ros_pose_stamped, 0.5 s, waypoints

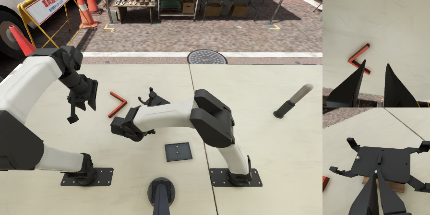R 331 34 119, 80 -26 -54, -31 -95 0, 6. L 288 304 159, 25 -1 -97, 0 100 -1, 40. Camera -85 0 639, 62 0 -78, 0 -100 0
right_pose: {position: {x: 0.3313, y: 0.0336, z: 0.1192}, orientation: {x: 0.866, y: -0.136, z: 0.476, w: 0.077}}
right_gripper: {position: 0.0059}
left_pose: {position: {x: 0.2876, y: 0.3039, z: 0.1588}, orientation: {x: -0.001, y: 0.992, z: -0.004, w: 0.127}}
left_gripper: {position: 0.0403}

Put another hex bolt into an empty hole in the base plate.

right_pose: {position: {x: 0.3322, y: 0.0329, z: 0.1158}, orientation: {x: 0.866, y: -0.136, z: 0.476, w: 0.077}}
right_gripper: {position: 0.0000}
left_pose: {position: {x: 0.2876, y: 0.3038, z: 0.1588}, orientation: {x: 0.000, y: 0.992, z: -0.003, w: 0.127}}
